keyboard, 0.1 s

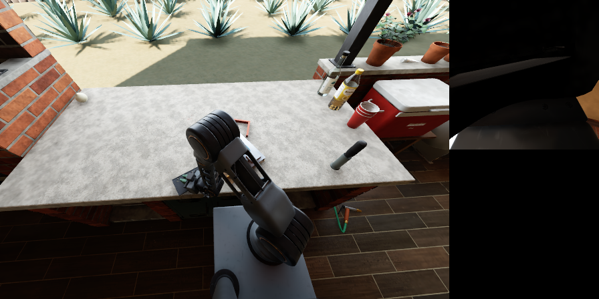R -197 691 316, -81 47 36, -41 0 -91, 12. Base. Head -4 54. Camera 716, 0 81 59, 100 0 0

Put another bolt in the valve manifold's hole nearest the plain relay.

> x12
